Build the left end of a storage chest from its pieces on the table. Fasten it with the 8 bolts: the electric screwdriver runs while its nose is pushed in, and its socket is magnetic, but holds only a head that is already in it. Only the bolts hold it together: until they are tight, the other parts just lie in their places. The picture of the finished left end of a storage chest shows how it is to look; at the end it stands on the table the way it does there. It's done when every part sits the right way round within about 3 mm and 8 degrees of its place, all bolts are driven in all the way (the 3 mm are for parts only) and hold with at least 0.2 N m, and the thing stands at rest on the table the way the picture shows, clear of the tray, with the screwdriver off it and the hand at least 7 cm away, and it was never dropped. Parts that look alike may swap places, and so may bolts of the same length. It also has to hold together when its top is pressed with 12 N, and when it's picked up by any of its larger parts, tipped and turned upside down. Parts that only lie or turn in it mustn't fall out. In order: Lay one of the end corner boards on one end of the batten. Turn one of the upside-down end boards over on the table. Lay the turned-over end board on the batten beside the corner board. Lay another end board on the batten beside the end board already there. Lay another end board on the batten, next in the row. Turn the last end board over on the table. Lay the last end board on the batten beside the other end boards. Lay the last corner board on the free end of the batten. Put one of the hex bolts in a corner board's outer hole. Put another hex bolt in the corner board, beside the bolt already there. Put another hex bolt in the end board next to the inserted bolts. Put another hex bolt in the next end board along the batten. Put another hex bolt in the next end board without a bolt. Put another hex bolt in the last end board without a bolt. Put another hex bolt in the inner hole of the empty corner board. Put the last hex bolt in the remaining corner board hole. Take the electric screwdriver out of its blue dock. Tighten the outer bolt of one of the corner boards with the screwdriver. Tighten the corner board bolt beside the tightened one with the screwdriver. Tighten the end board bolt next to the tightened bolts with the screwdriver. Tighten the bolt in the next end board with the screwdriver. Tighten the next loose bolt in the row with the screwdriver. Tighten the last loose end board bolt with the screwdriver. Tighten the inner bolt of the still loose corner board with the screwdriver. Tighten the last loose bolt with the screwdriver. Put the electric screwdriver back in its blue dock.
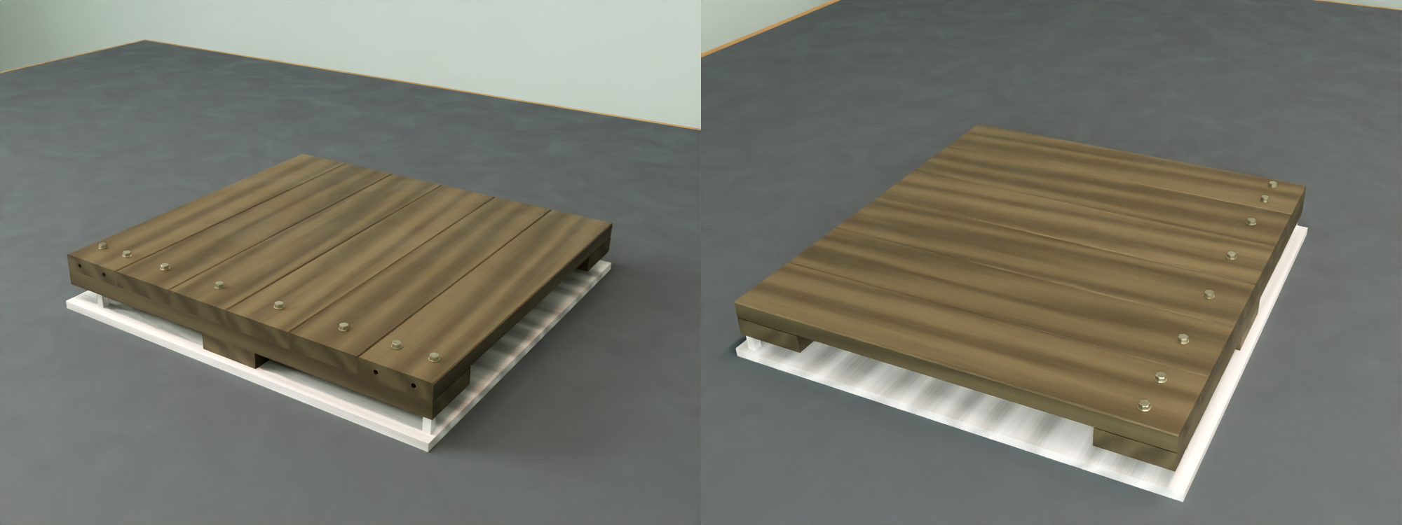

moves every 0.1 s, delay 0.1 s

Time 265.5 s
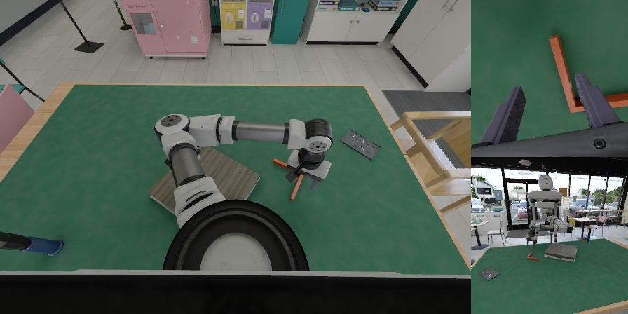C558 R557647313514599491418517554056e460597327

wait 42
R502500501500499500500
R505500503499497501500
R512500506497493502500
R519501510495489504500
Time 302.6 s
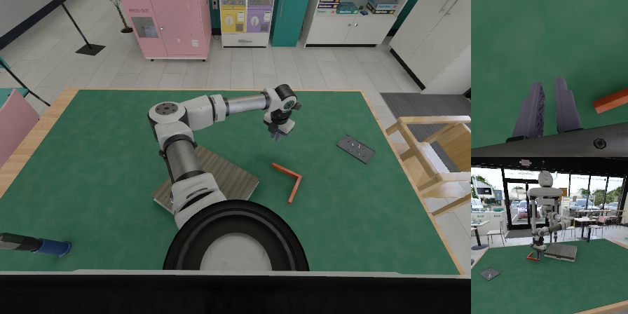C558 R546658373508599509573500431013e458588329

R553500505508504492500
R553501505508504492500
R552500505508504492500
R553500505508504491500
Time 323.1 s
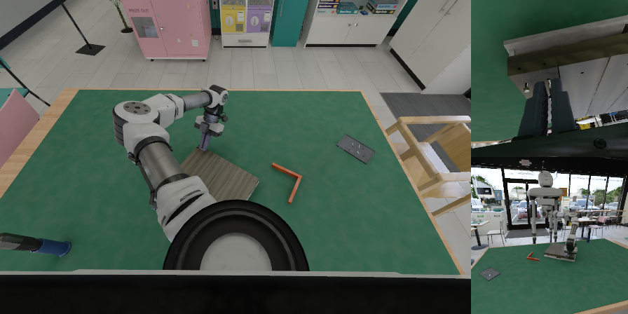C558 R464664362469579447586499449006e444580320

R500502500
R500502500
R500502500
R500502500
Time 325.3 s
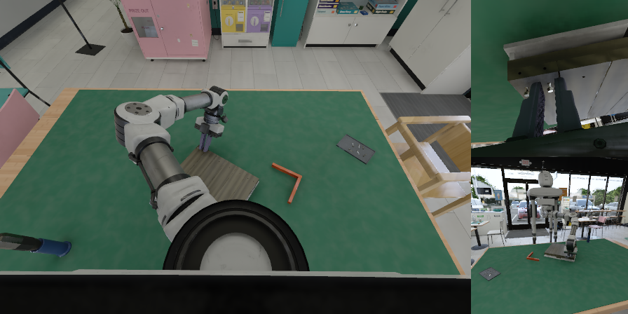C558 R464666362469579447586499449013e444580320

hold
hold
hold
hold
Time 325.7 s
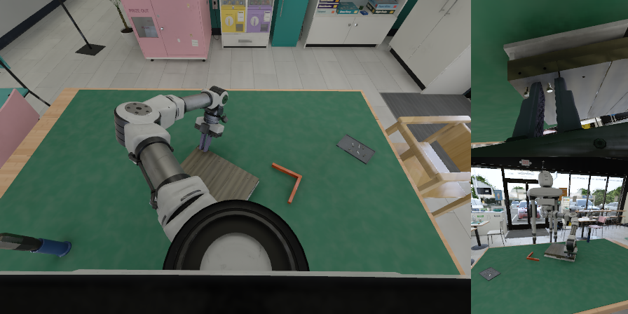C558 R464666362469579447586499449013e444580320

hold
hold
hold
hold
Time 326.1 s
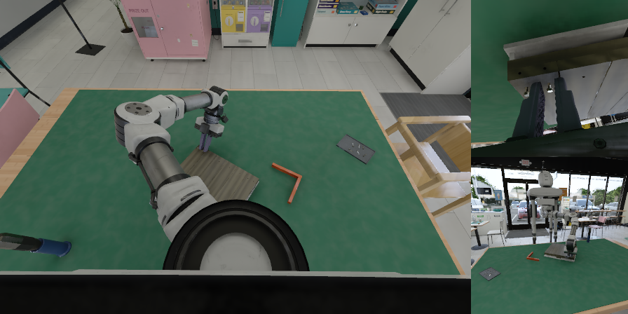C558 R464666362469579447586499449013e444580320

hold
hold
hold
hold
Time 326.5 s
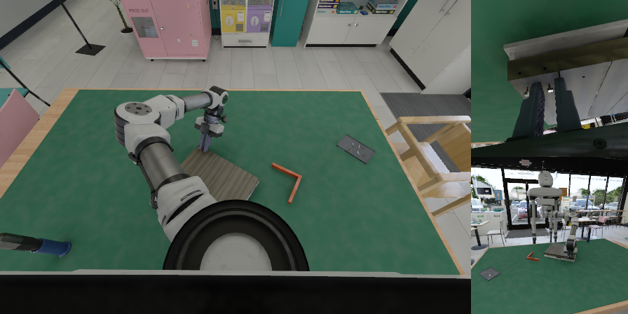C558 R464666362469579447586499449013e444580320

hold
hold
hold
hold
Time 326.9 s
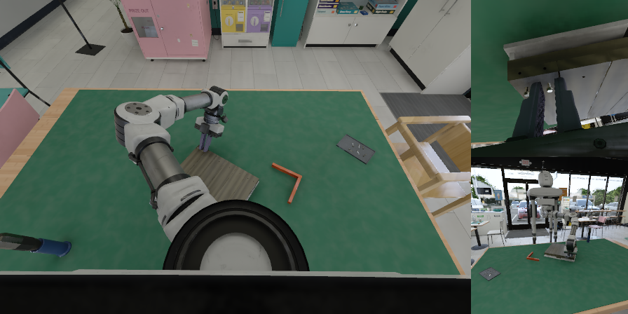C558 R464666362469579447586499449013e444580320

hold
hold
hold
hold
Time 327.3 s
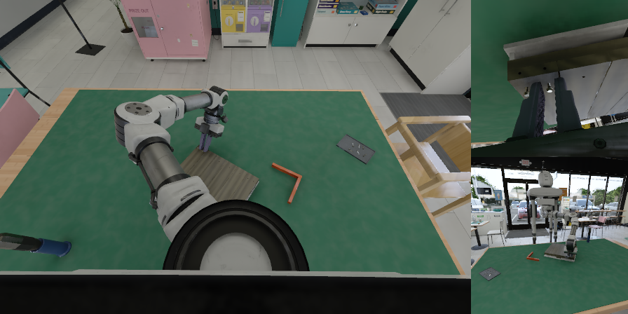C558 R464666362469579447586499449013e444580320

hold
hold
hold
hold
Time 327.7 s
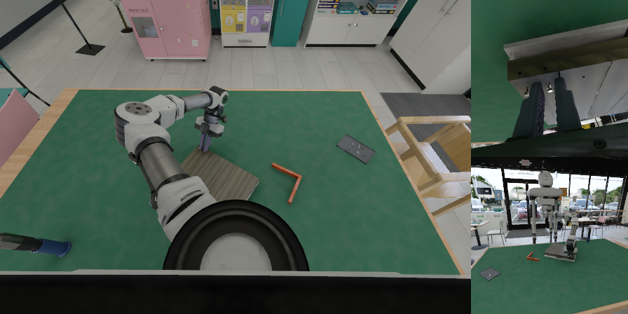C558 R464666362469579447586499449013e444580320

hold
hold
hold
hold
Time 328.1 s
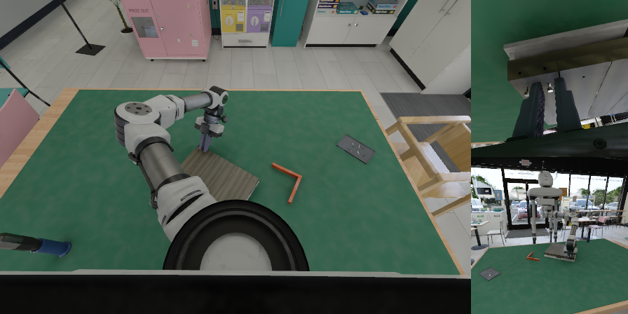C558 R464666362469579447586499449013e444580320

hold
hold
hold
hold
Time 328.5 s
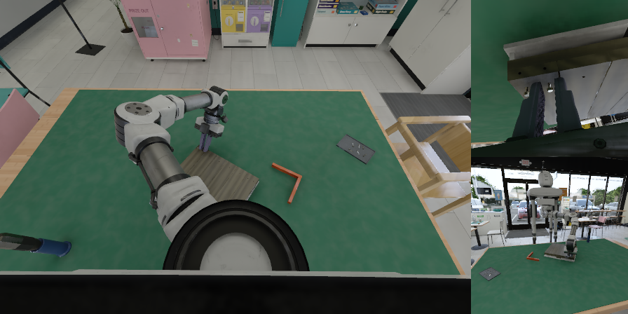C558 R464666362469579447586499449013e444580320

hold
hold
hold
hold
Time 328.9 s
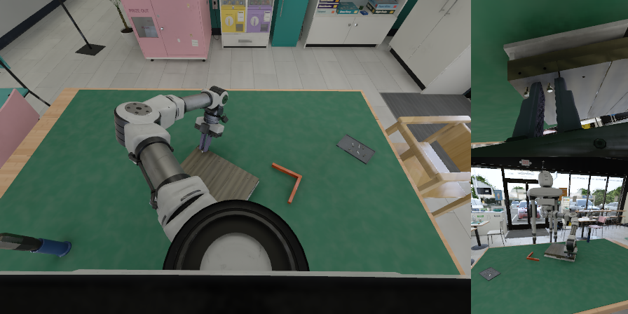C558 R464666362469579447586499449013e444580320

hold
hold
R500495500
R500490500
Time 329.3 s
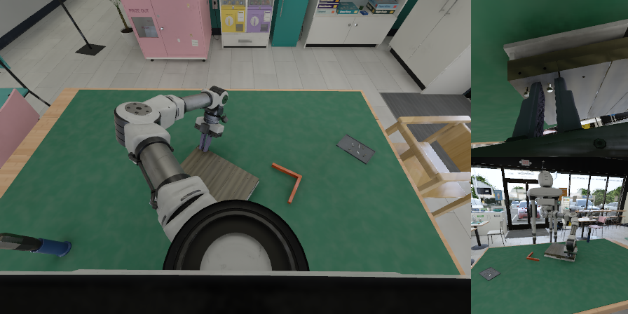C558 R464665362469579447586499449013e444580320

R509484500502501499500
R521483500504501497500
R536487500507502495500
R546494500509503494500
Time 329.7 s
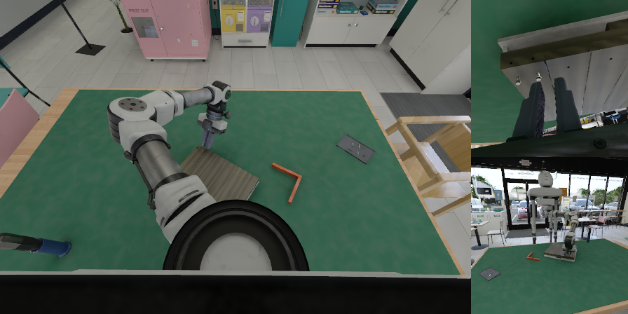C558 R470659362470581450585499448013e443577320

R553499500510504494500
R555499500510504493500
R555499500510504493500
R554500500510504493500
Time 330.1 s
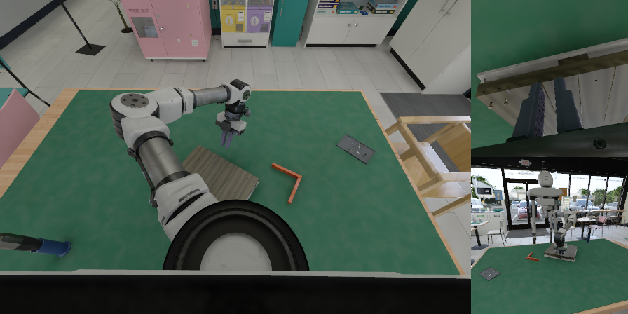C558 R491658362475590464582499443013e445575321

R554501500510504492500
R554500500510504492500
R554500499510504492500
R554500500510503492500
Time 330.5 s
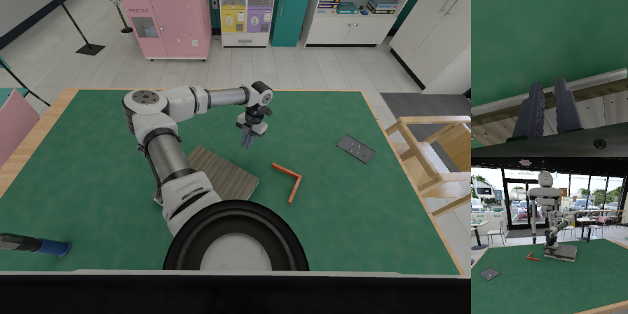C558 R513658362483596478579500438013e450576325

R554500500510503492500
R554500500510504492500
R554500500509504491500
R554500500509504491500
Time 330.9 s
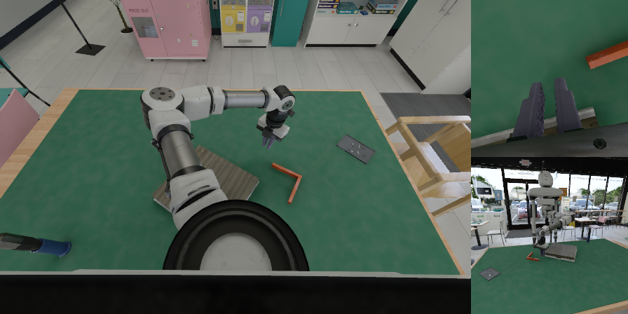C558 R535658361493599492575500434013e458577329

R554500500509504491500
R554501500509504491500
R553500500509504491500e525511509
R553500500509504491500
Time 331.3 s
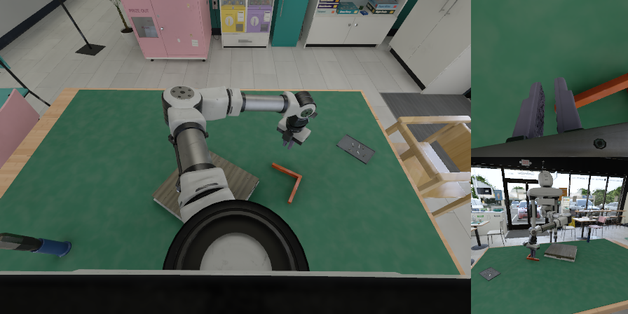C558 R557658362505600505572499430013e467580333

R554500499509504491500
R555499500509504491500
R555500500509504491500
R554500500509504490500
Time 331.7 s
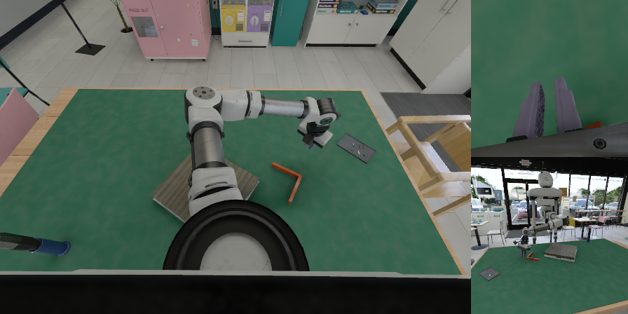C558 R579657361518597516567500426013e479582337

R554501499509504490500
R554500500508504490500
R554501500508504490500
R554501500508504490500
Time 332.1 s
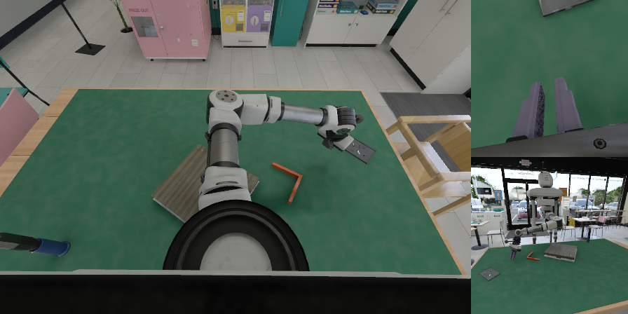C558 R602657361532591525563500422013e492586339

R554501500508504490500
R554500500508504490500
R554500501508504489500
R555499501508504489500
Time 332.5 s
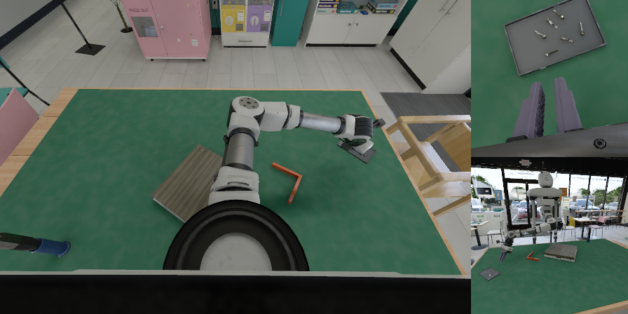C558 R624657361545583533558500419013e506591338

R550500502507503490500
R544502501506503491500
R533508501505502493500e523510491
R523515501503502495500
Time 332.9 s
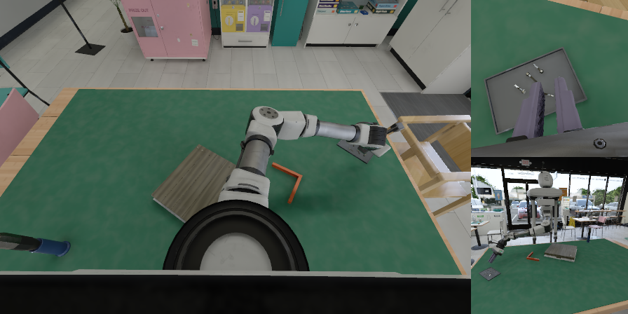C558 R644658361558573537554500416013e519597335

R512522502502501497500
R504528501501500499500
R501525501
R499519501
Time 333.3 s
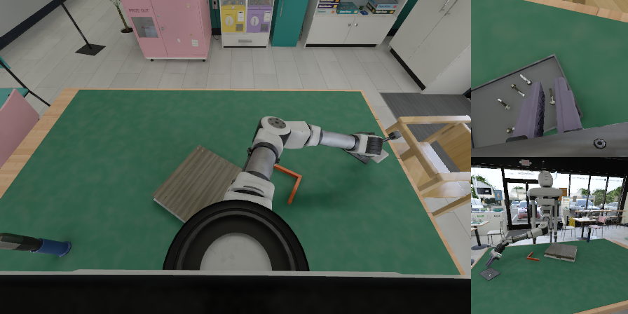C558 R648668361560570538553500416013e525603331

R499510500
R499504500
hold
hold
hold
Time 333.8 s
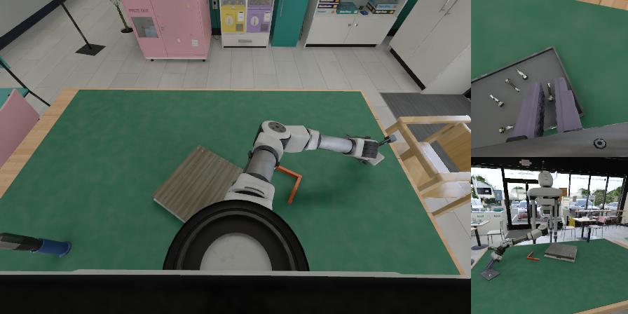C558 R648671361560570538554500416013e526606330

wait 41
R500501501
R500503502500499500500
R499504502
R500505501500499500500
R500505500
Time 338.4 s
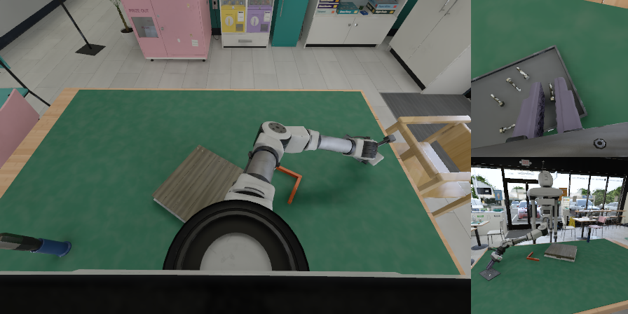C558 R648672362560570539554500416013e526607330

R500504499
R500503500
R500503500
R500503500
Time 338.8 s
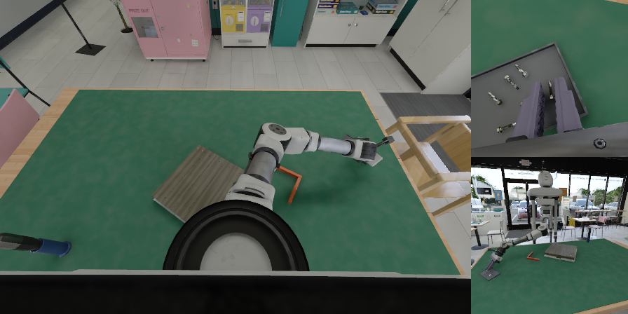C558 R648674362560570539555500416013e526608329

R500502500
R500501500
R500501500
R500502500
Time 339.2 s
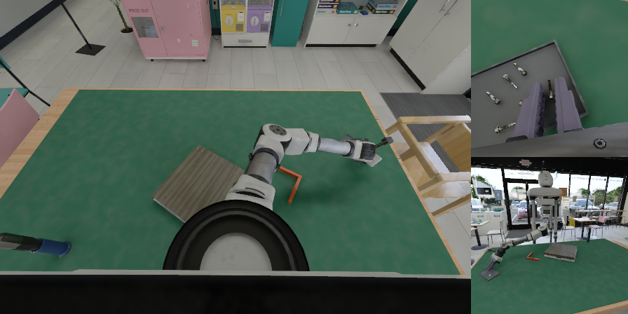C558 R648675362560570539555500416013e526608329

hold
R500500500
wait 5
R500500500500500500487
R500499499
hold
hold
hold
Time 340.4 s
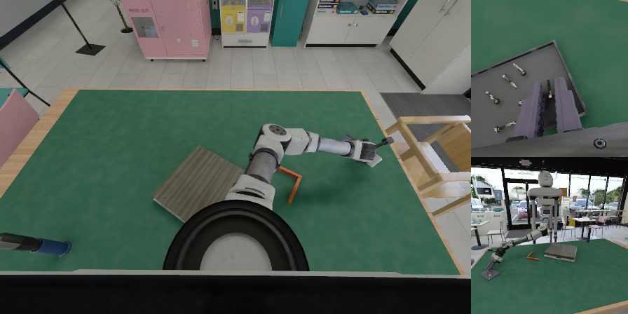C558 R648675362560570539555500416009e526608329

hold
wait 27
R500496500
R500490500
R500477501
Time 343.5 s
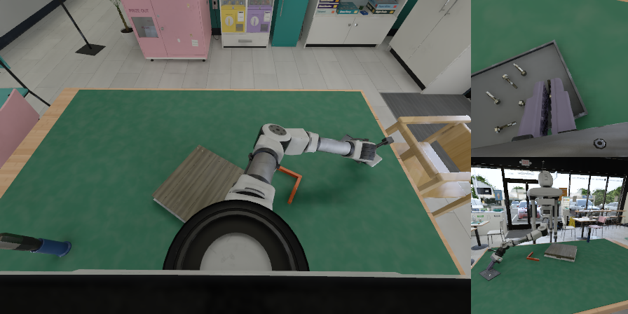C558 R648674362560570539555500416006e526608329

R498467501
R487463501498499503500
R473467500496498506500
R460478499494497508500e471476513
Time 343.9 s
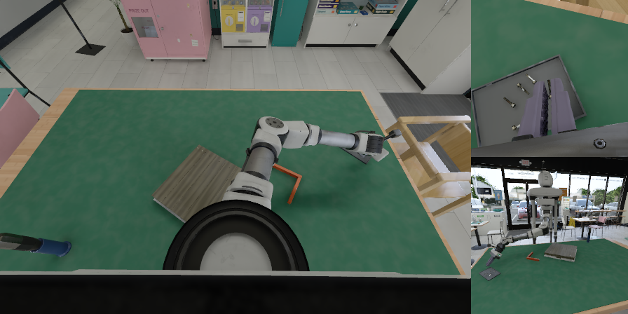C558 R646663362559571539555500417006e523602332

R451490498493497509500
R446499498492496511500
R446502498492496511500
R447501498492496511500
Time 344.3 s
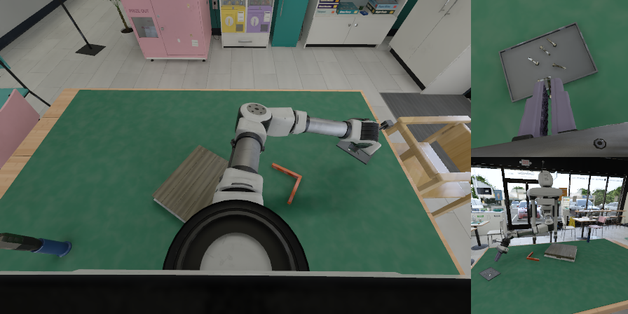C558 R628657361548581535559500419006e510595337

R447500498491496511500
R446500498491496511500
R446501498491496510500
R446502498491496510500
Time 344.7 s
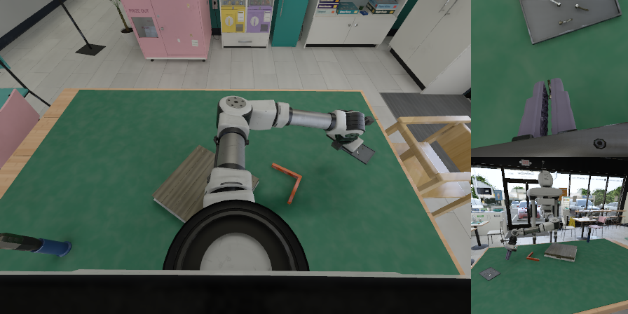C558 R606657361534590527563500423006e497591338

R446501498491496510500
R446501498491496511500
R446501498491496510500
R445501499491496510500
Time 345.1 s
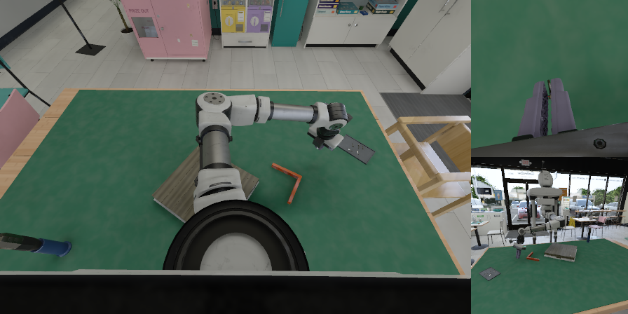C558 R585657360520596518568500426006e484587337

R445501499490496510500
R446501498490496510500
R447501498490496509500
R446500499490496509500
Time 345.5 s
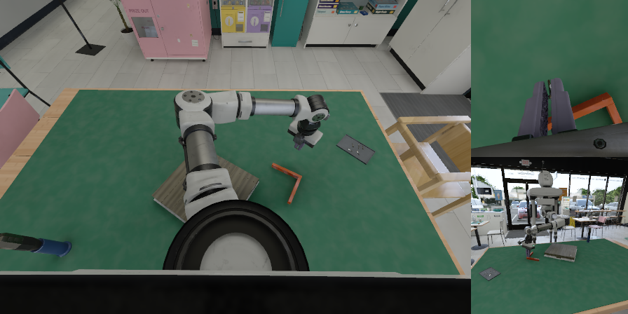C558 R563657359506600506571500430006e472584335

R446500499490496509500
R446500498490496509500
R446500498490496509500
R446499498490496509500
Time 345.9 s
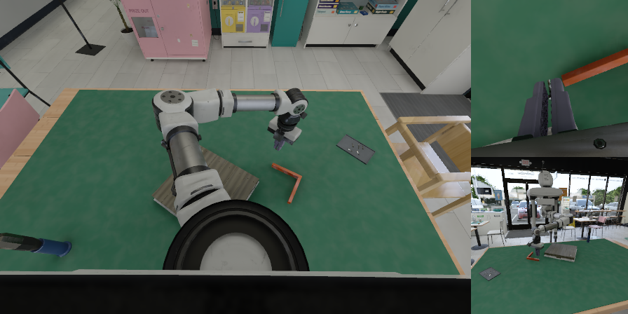C558 R541658359494600493575499434006e461581331

R447499499490496508500
R447500499490496508500
R447500498490496508500
R448500497490496508500
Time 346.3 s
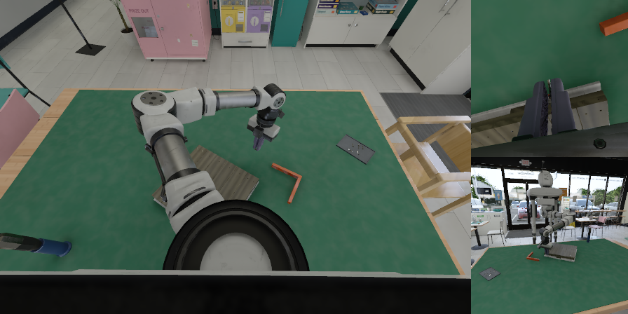C558 R519657358484596478579499439006e452578326

R448500498489496508500
R447499498489496508500
R447499498489496508500
R449500498490497507500
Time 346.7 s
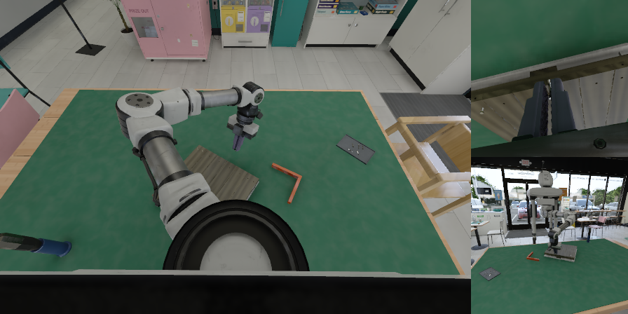C558 R498657357476590463583499443006e446576322

R452501499490497506500e496489497
R460501499492497505500
R470500500494498505500
R481505499496499503500
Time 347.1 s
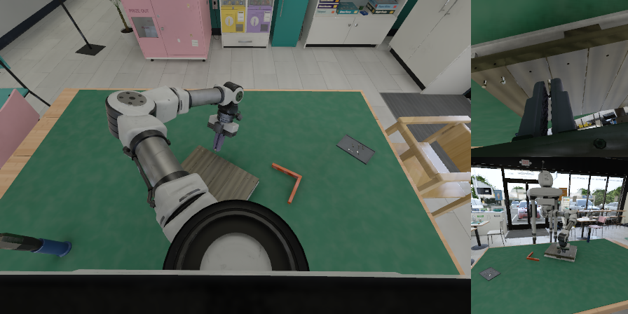C558 R478657356471582450585499448006e444573320

R489510500
R495513500499500501500
R498513500
R500508500
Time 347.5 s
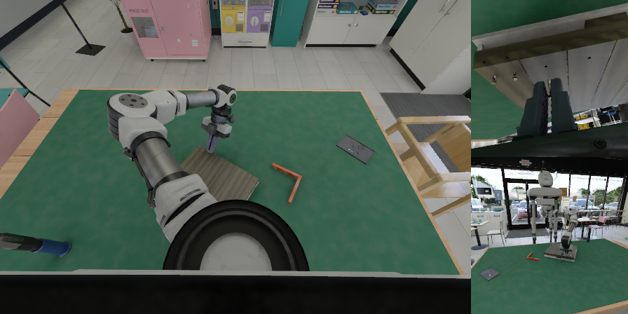C558 R472661356469579447586499449006e444575320

hold
hold
R500500500
hold
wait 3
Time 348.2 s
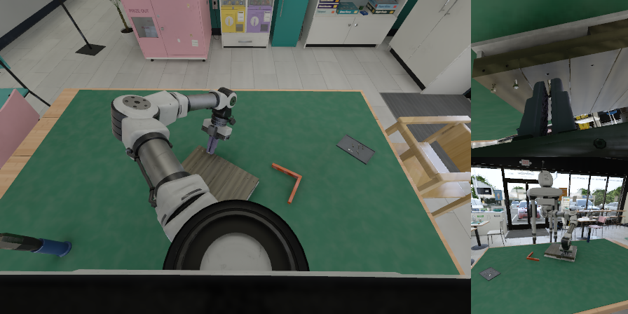C558 R472663356468578447586499449006e444576321

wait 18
R500501500
R500502500
R500503500
R500503500
R500503500
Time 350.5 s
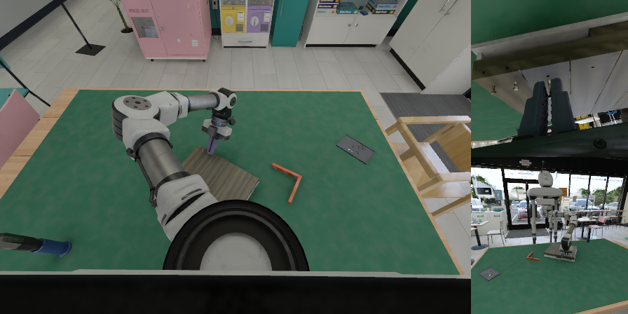C558 R472664356468578446586499449006e444577321

R500503500
R500503500
R500502500
R500502500
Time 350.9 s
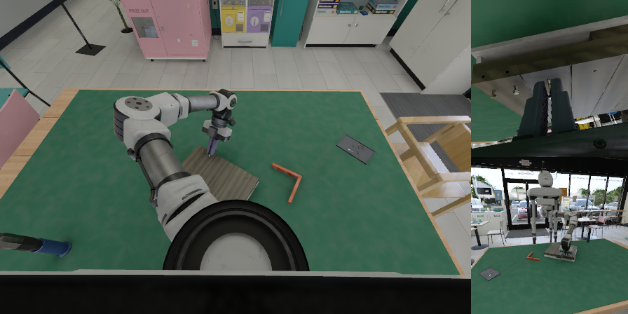C558 R472665356468578446586499449006e445577321

R500502500
R500502500
hold
R500501500
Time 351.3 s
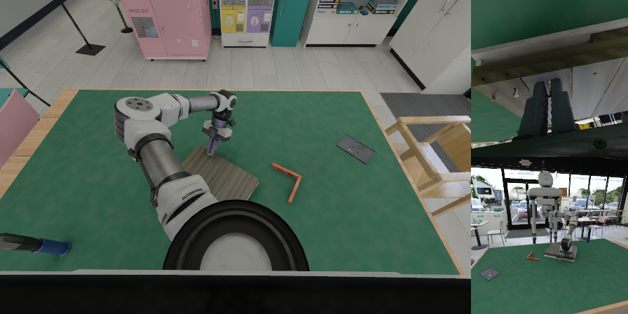C558 R472666356468578446586499449006e445578321

hold
hold
hold
hold
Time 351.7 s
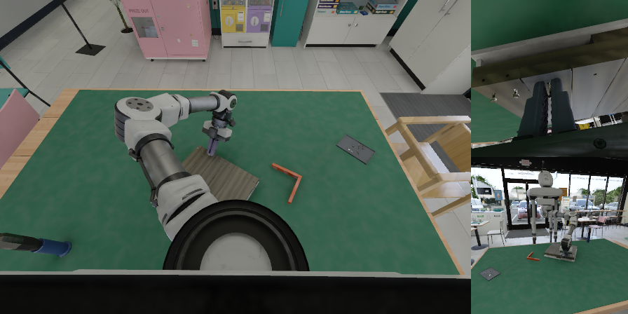C558 R472666356468578447586499449006e445578321

hold
hold
hold
hold
